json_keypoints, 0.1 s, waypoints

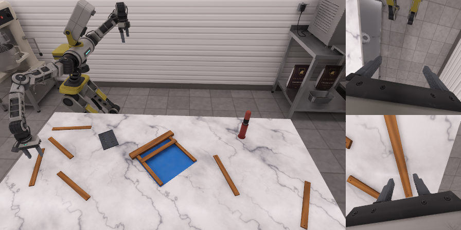R 31 -755 53, 2 -6 -100, -95 -32 0, 51. L 395 83 418, 0 0 -100, 0 100 0, 110. Base. Camera 886 -1429 987, -7 75 -65, 100 9 -1
{"right": {"points": [28.2, -747.7, 172.9, 64.5, -743.4, 53.3, -2.2, -766.3, 53.0]}, "left": {"points": [394.7, 83.0, 537.8, 394.8, 147.8, 417.8, 394.3, 17.8, 417.9]}, "base": [0.0, 0.0, 0.000]}

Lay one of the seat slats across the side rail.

{"right": {"points": [34.4, -766.1, 177.1, 67.5, -755.2, 57.0, 0.8, -778.1, 57.3]}, "left": {"points": [394.8, 84.0, 537.5, 394.9, 148.9, 417.5, 394.3, 18.9, 417.6]}, "base": [-0.4, 0.0, 0.000]}
